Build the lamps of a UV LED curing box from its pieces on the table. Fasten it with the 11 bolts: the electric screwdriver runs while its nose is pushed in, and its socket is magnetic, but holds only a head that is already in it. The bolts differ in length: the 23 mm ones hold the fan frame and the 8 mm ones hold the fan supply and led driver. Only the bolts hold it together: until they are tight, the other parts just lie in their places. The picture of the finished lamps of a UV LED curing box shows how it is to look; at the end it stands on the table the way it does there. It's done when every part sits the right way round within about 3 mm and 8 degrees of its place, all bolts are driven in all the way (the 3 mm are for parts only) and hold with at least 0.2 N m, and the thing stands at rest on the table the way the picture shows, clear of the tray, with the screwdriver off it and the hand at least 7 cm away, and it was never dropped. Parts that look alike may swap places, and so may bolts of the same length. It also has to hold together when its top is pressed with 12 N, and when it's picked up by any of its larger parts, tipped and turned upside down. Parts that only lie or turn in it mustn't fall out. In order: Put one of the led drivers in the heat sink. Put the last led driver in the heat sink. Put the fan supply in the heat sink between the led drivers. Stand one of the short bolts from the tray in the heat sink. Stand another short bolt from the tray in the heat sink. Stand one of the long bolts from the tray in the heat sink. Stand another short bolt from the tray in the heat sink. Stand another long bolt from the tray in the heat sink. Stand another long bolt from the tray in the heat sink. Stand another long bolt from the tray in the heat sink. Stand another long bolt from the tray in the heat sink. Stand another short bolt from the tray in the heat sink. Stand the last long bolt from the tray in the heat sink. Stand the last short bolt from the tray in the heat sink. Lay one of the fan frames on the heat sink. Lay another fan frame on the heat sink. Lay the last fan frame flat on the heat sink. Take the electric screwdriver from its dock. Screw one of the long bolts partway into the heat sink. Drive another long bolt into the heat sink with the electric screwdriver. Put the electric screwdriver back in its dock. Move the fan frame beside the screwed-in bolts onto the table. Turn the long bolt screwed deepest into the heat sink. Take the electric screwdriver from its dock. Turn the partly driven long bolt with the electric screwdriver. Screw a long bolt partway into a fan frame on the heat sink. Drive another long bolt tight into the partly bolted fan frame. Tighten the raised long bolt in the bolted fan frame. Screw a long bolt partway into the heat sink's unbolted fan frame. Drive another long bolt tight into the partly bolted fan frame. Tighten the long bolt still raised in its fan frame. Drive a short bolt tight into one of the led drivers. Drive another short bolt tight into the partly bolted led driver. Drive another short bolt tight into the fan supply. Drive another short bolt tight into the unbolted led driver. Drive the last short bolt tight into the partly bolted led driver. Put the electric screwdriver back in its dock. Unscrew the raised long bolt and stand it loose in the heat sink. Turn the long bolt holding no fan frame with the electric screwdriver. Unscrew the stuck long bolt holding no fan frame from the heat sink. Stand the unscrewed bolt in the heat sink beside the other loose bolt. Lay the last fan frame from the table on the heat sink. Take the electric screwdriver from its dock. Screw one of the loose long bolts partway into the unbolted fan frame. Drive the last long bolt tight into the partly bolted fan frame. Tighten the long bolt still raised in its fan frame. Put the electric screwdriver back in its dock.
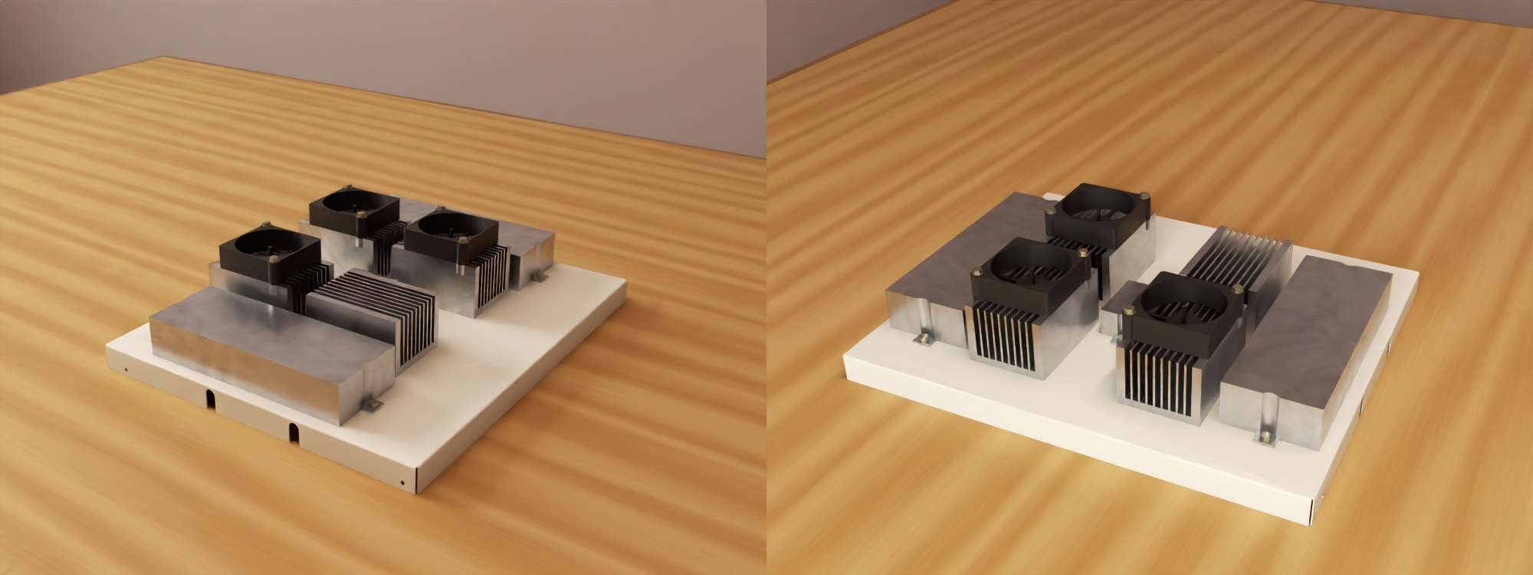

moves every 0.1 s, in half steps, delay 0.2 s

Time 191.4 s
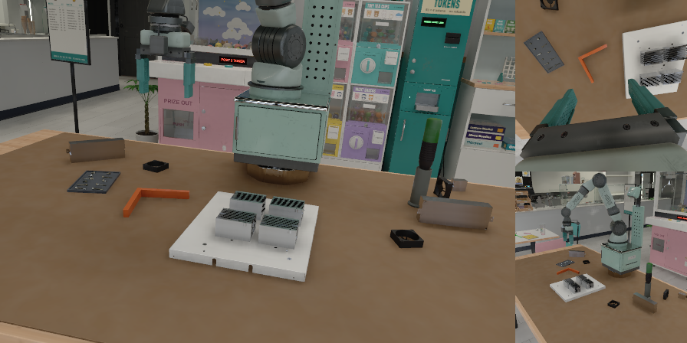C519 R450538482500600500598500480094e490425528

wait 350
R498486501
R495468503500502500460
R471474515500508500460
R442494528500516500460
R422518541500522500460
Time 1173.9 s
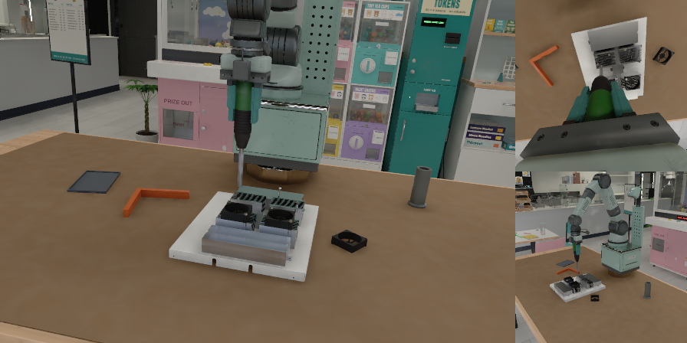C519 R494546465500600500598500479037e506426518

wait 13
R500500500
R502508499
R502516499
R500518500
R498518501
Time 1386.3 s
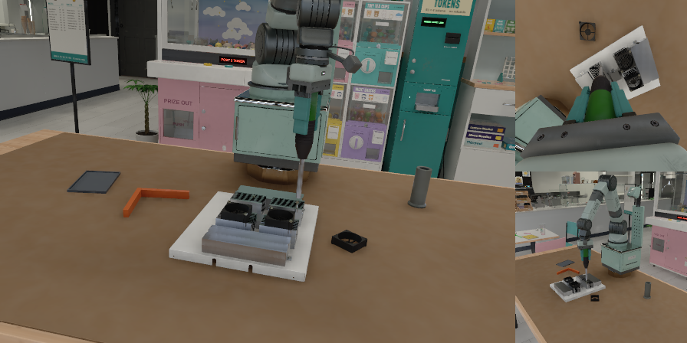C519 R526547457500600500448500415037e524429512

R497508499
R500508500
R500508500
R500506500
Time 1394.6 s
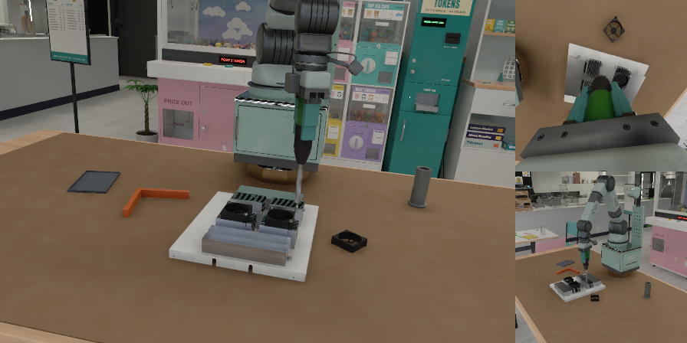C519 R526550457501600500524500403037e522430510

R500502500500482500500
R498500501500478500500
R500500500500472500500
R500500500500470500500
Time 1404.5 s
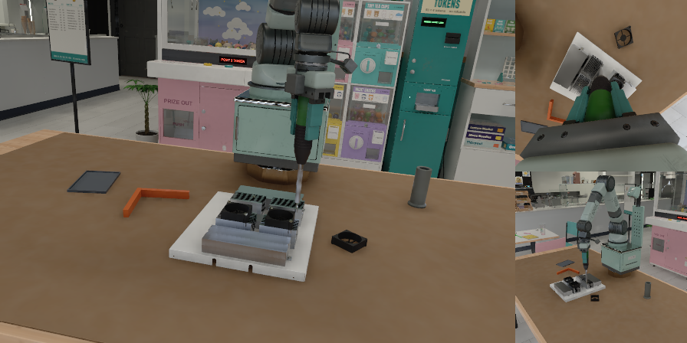C519 R526550456501600500555500417037e522430510

R500498500501488502500
R500500500500474500500
R498500501500460500500
R498502501500448500500
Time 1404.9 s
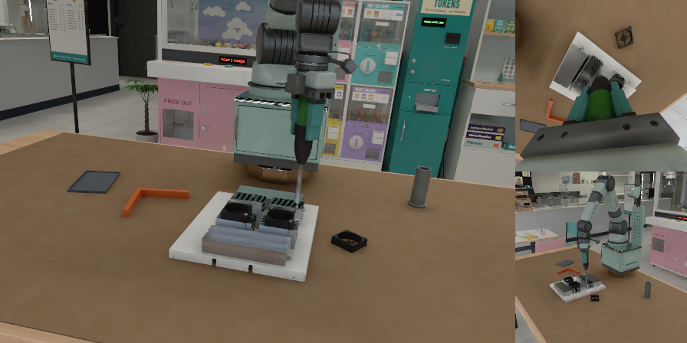C519 R526550456500600500560500420037e521430510

R500502500500434500500
R500502500498426501500
R500500500498432501500
R499500498500444500500
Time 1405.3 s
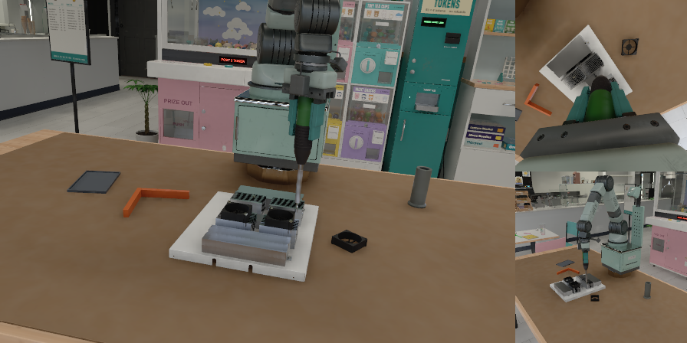C519 R526550456500600500587500450037e518430510

R499500498501458502500
R500500500500472500500
R498500501498486501500
hold
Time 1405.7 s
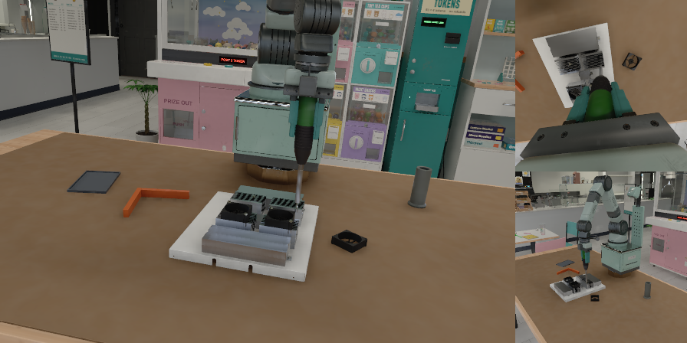C519 R526550456500600500599500485037e516430509

hold
hold
hold
hold
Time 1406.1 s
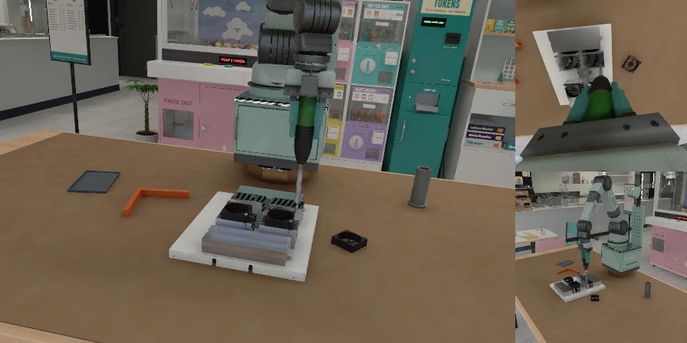C519 R526550456501600500599499489037e515430510

hold
R500498500
R500490500
R500482500
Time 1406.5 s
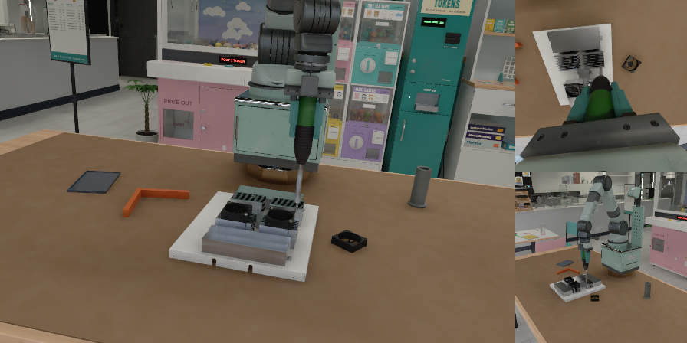C519 R526550456501600500599499489037e516430510

R500476500
R500478500
R500480500
R500482500
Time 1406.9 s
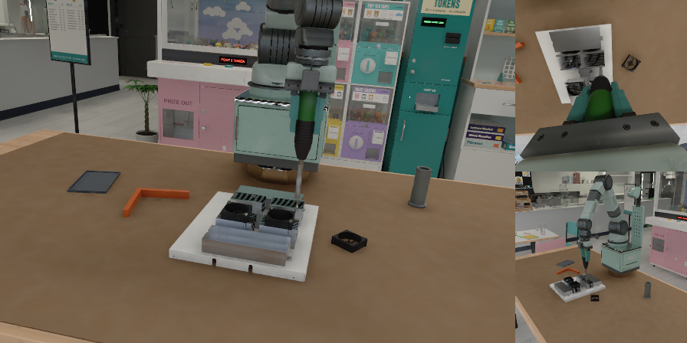C519 R526546456500600500599500489037e516429512

R500488500
R500494500
hold
hold
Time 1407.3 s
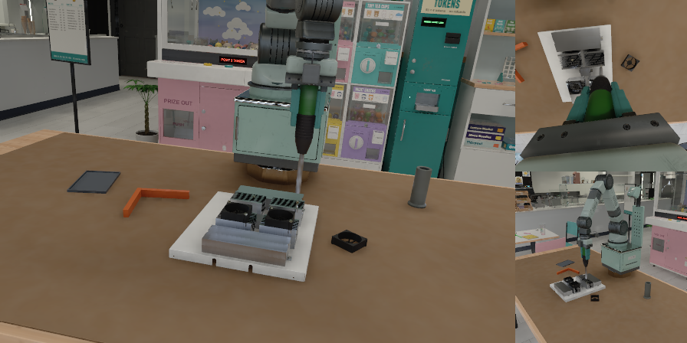C519 R526544456500600500599500489037e516428513

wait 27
R500498500500504500500
R500498500500506500500
R500498500500508500500
R500498500500510500500
R500498500500510500500
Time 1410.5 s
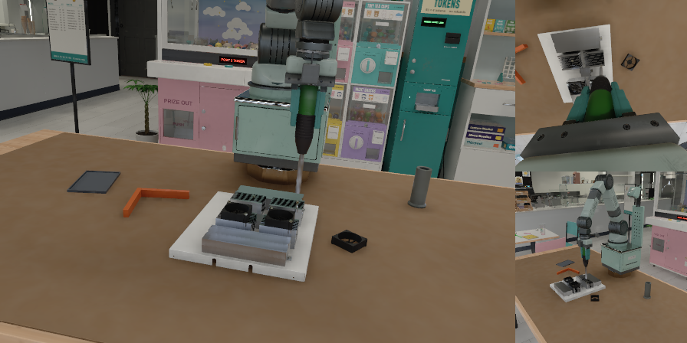C519 R526544456500600500599500485037e516428513

R500498500500506500500
hold
hold
hold
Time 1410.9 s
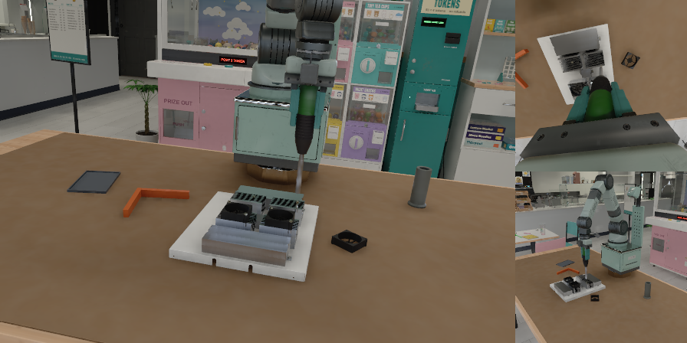C519 R526544457500600500598500481037e516428513

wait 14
R500502500
R502506499500502500500
R502510499
R500510500
R500510500
R500510500
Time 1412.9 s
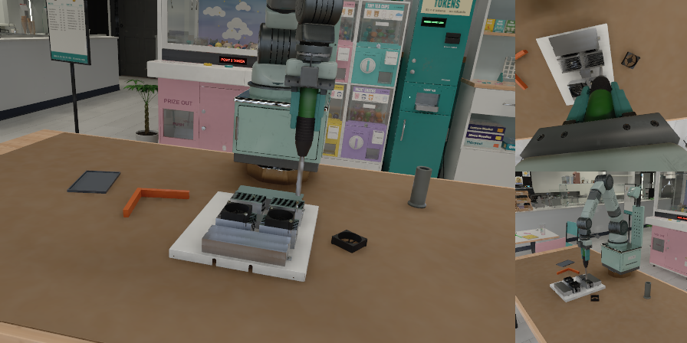C519 R526546456500600500598500480037e516429512

R500510500
R500510500
R500510500
R500508500
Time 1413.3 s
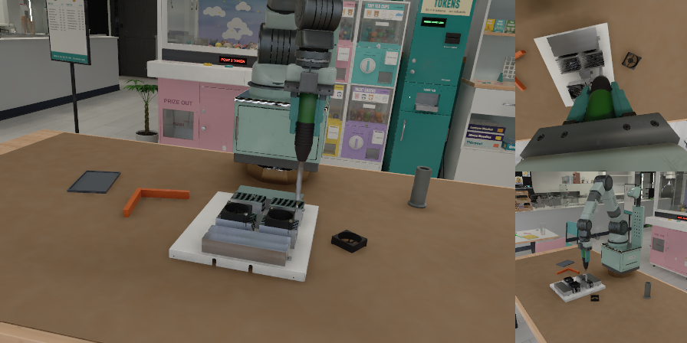C519 R526549456500600500598500480037e516430510

R500496500
R500496500
hold
hold
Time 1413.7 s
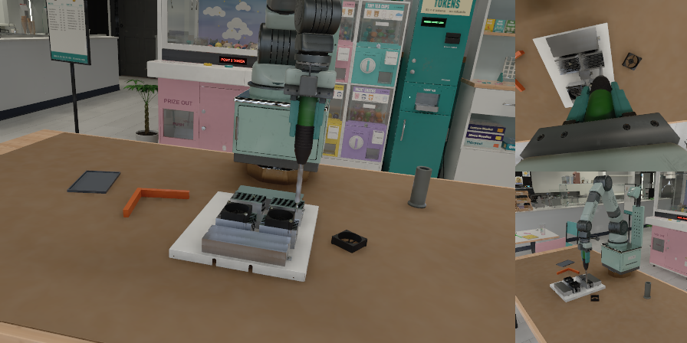C519 R526549456500600500598500480037e516430510

hold
hold
hold
hold
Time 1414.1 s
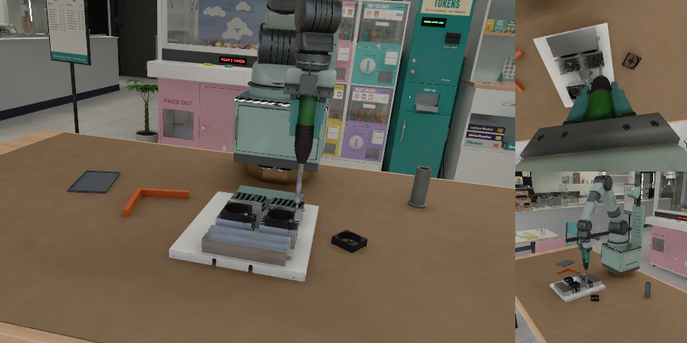C519 R526549456500600500598500480037e516430510

R500498500500498500500
R500500500500494500500
R500500500500488500500
R500500500500482500500
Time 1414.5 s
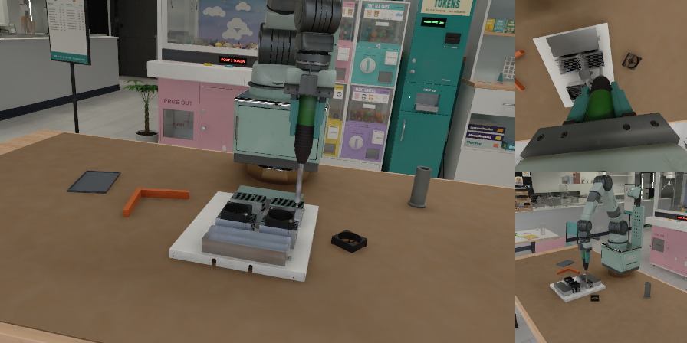C519 R526549456500600500598500481037e516430510

R500500500500482500500
R500498500500484500500
R500496500500490500500
R500498500
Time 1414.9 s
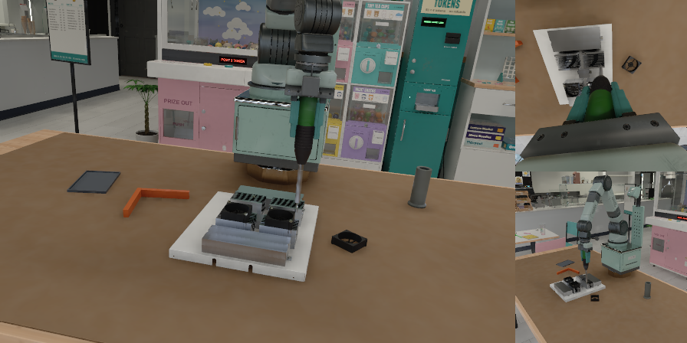C519 R526550456500600500600500493037e515430509

R500498500500498500500
hold
hold
hold
